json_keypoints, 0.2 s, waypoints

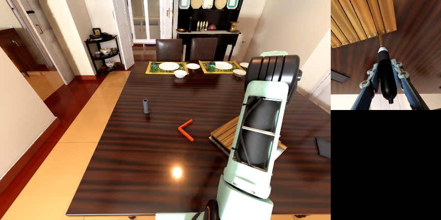R 625 -442 217, 26 -41 -87, 85 53 0, 29. Base. Camera 5 134 688, 75 -1 -66, -1 -100 0
{"arm": {"points": [594.0, -392.2, 321.8, 603.9, -454.9, 217.1, 645.6, -429.0, 217.0]}, "base": [0.0, 0.0, 0.000]}

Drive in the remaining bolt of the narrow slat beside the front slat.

{"arm": {"points": [594.0, -391.2, 320.8, 616.2, -446.3, 216.0, 633.4, -435.6, 216.0]}, "base": [0.0, -0.1, 0.000]}
